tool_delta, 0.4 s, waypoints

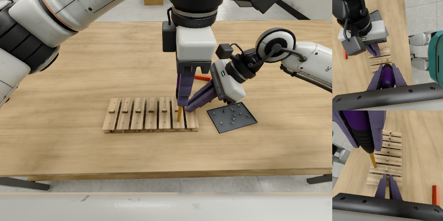R 80 366 277, -56 83 0, 0 0 100, 11. L 39 249 224, 0 100 0, 0 0 -100, 31. Base. Camera 411, 0 82 58, 100 0 0

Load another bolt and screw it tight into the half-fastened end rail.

R503499496499500502501 L501500491500500500469 B500500500
